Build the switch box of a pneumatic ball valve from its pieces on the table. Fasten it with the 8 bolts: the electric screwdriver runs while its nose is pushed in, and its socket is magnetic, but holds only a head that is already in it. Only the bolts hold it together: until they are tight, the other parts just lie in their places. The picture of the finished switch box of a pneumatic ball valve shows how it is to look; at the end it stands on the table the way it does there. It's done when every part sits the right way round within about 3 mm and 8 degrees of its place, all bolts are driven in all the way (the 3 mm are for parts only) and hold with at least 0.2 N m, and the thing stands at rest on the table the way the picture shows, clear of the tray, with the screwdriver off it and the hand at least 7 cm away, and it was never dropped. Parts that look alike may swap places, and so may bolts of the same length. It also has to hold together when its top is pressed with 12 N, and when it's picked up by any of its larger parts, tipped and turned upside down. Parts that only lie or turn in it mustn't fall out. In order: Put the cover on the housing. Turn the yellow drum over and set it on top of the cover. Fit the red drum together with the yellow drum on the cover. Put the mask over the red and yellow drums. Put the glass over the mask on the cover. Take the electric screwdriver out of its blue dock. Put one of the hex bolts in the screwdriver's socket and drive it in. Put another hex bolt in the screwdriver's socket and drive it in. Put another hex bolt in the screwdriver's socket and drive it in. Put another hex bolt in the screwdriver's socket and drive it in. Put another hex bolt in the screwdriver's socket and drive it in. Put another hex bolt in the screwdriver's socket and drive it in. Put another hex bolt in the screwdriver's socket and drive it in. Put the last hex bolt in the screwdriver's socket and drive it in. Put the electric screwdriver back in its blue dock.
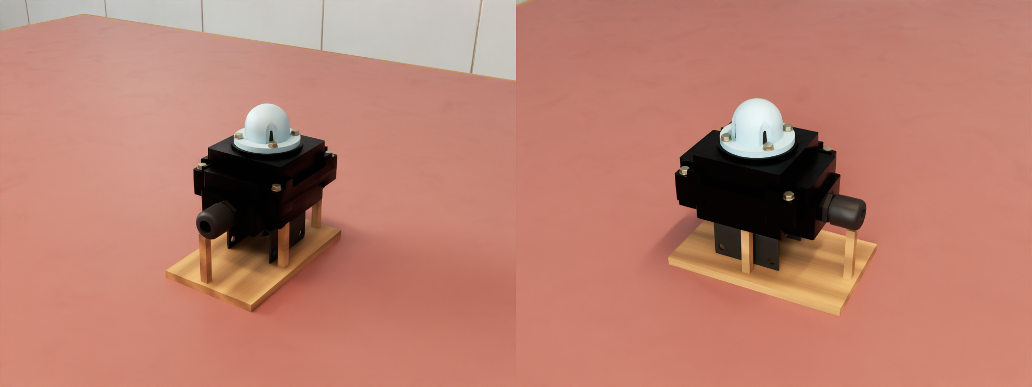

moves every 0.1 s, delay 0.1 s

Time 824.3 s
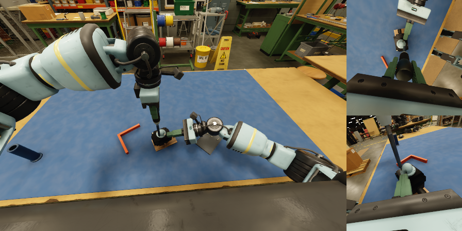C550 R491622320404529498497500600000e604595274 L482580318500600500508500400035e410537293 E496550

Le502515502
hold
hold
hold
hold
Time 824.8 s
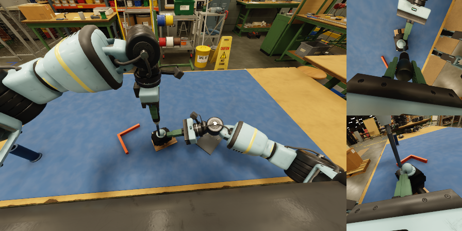C550 R492621320404529498497500600000e604595274 L482579318500600500508500400035e411540293 E496550

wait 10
L500501500
L500503500
L500503501
L500503501
L500503500
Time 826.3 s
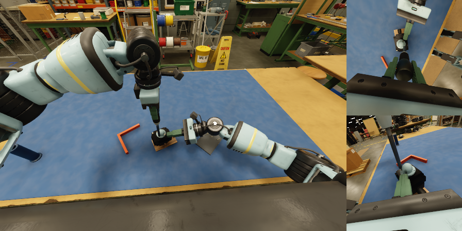C550 R492621320404529498497500600000e604595274 L482580318500600500508500400035e411541293 E496550

L500503500
L500504500
L500505501
hold
L500504501
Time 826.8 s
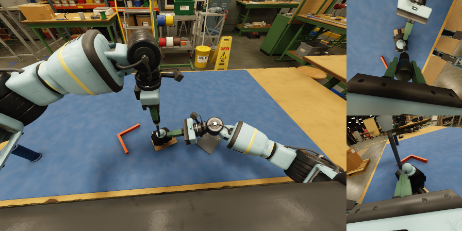C550 R492621320404529498497500600000e604595274 L482581318500600500508500400035e411541293 E496550

L500505500
hold
hold
L500505501
hold
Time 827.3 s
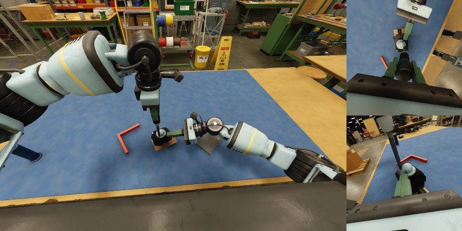C550 R492621320404529498497500600000e604595274 L482582318500600501508501400035e411542293 E496550

hold
hold
L500505501
hold
hold
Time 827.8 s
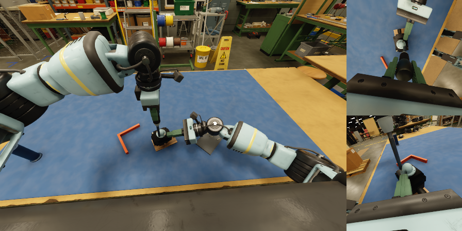C550 R492621320404529498497500600000e604595274 L482582318500600500508500400035e411542293 E496550

L500505500
hold
L500505501
L500505501
hold
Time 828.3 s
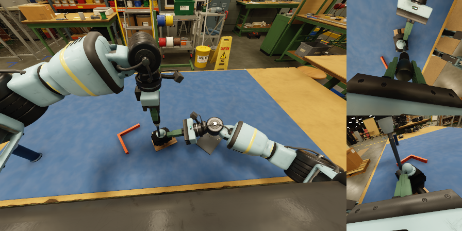C550 R492621320404529498497500600000e604595274 L482582318500600500508500400035e411542293 E496550

hold
L500505501
hold
L500506501
hold
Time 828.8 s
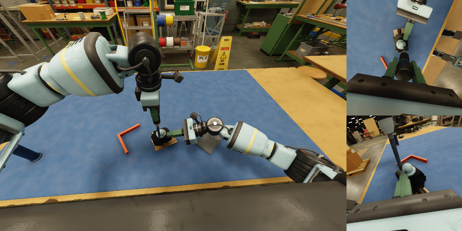C550 R492621320404529498497500600000e604595274 L482582318500600500508500400035e411542293 E496550

hold
hold
hold
hold
hold
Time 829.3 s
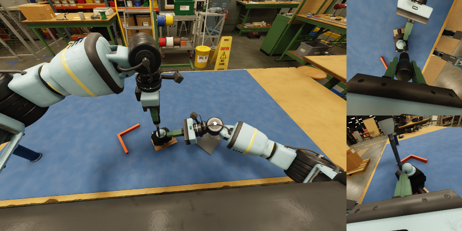C550 R492621320404529498497500600000e604595274 L482583318500600500508500400035e411542293 E496550

hold
L500505501
L500506501
hold
hold
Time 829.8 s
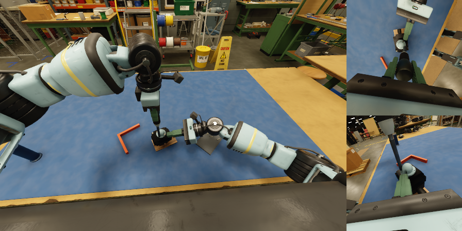C550 R492621320404529498497500600000e604595274 L482583318500600500508500400035e411542293 E496550

hold
hold
hold
hold
L500505500
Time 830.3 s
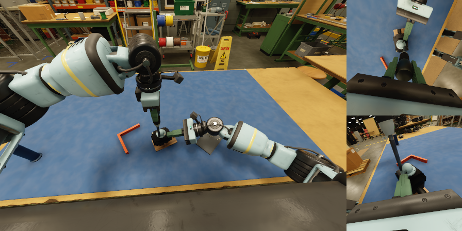C550 R492621320404529498497500600000e604595274 L482583318500600500508500400035e411542293 E496550

L500506500
hold
L500505501
hold
L500505501
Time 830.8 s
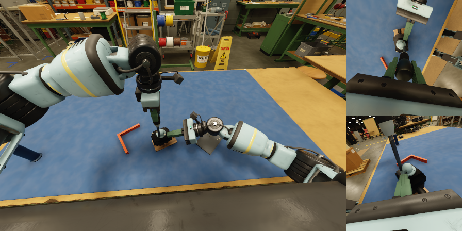C550 R492621320404529498497500600000e604595274 L482583318500600500508500400035e411542293 E496550

hold
hold
L500506501
hold
hold
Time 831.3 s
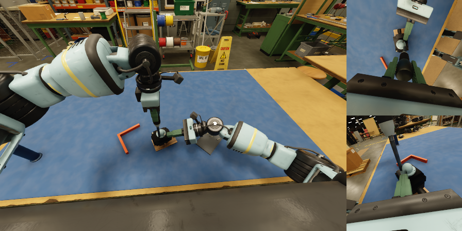C550 R492621320404529498497500600000e604595274 L482583318500600500508500400035e411543293 E496550

hold
hold
Le503523500
hold
hold
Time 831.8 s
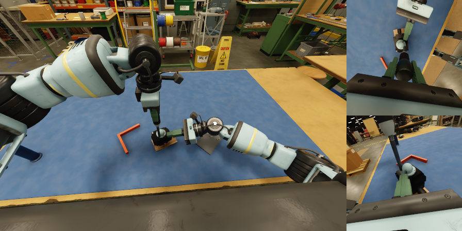C550 R492621320404529498497500600000e604595274 L482583318500600500508500400035e411546293 E496550

hold
hold
hold
hold
hold
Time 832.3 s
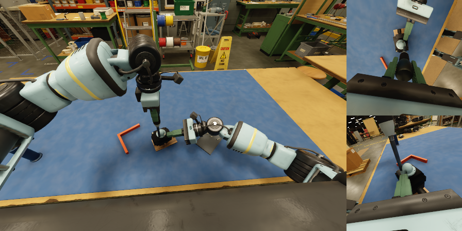C550 R492621320404529498497500600000e604595274 L482583318500600500508500400035e412548293 E496550

hold
hold
hold
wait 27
L500504500
L500502500e498495499
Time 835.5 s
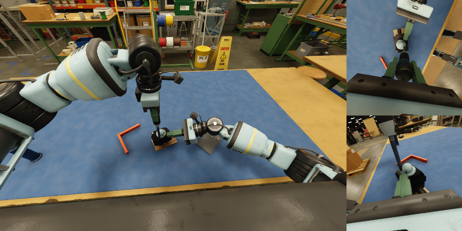C550 R492621320404529498497500600000e604595274 L482583318500600500508500400035e412548293 E496550

L500499501e498490499
L500495501e498487500
R502502500 L500491500e498483500
R505497500500500498514 L501483500e499478499
R515493502504499493510 L501479500
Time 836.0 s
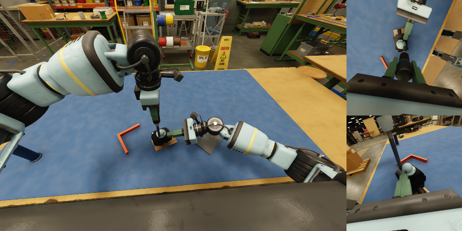C551 R492621320405530497497500600000e604594274 L482580318500600500508500400035e411542293 E496550

R526491505508497488500 L500481500e500480499
R537497510512494482500 L500486500e499481498
R543503513514491477500 L500490500
R546505515516490474500 L500494500e500491499
R546511513515488473500e511470510
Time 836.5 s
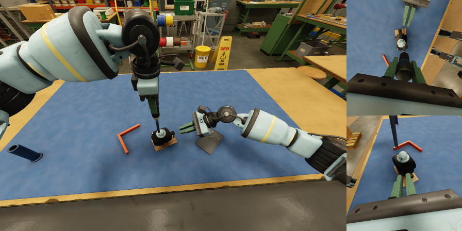C550 R509620325418558498485482597010e613581278 L482573318500600500508500400035e411533292 E496550

R546510514513486474500
R546508515512485474500
R545512513511484473500
R544511513509483473500
R545512513507483473500
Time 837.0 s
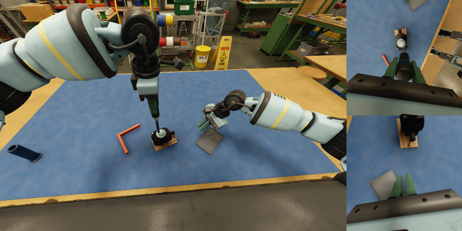C551 R535625332456590499448476582010e617567282 L482572318500600500508500400035e411531292 E496550

R545514514506482474500
R540516513504483476500
R533516511502486480500
R520516506501491487500e492497507
R508514502
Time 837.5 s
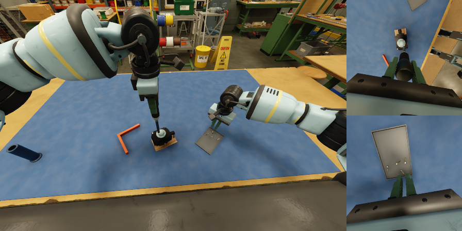C551 R556632339498600500421498562010e613563287 L482572318500600500508500400035e411531292 E496550

R501509500500499499500
hold
hold
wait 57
R500501500
R500504500500499500500
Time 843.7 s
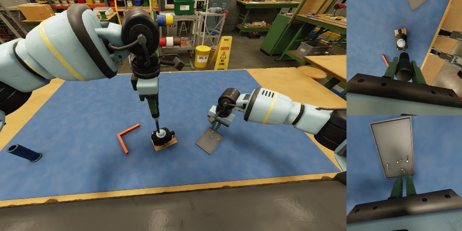C551 R557636339500600500420500560010e612563288 L482573318500600500508500400035e411531292 E496550

R500508500
R500513500500499500500
R501515499500499500500
R501514499500499500500
R500510500
